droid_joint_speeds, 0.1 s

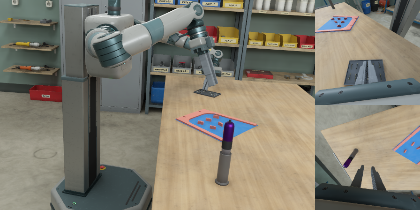R joints 101 67 -76 117 -99 99 -122, 586 -417 312, 40 -14 -90, 19 98 -6, 27. L joints 63 72 -80 76 -50 85 71, 502 469 32, -18 -69 -71, -97 25 0, 6. Torso joints 634. Base. Camera 641 -1649 632, -19 93 -33, 97 22 6

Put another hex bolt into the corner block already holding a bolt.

[0.00, 0.00, 0.00, -0.01, 0.00, 0.00, 0.00, 0.79, 0.20, -0.01, 0.10, 0.25, -0.11, 0.08, -0.29, 1.00, 0.000, 0.000, 0.000, 0.00]
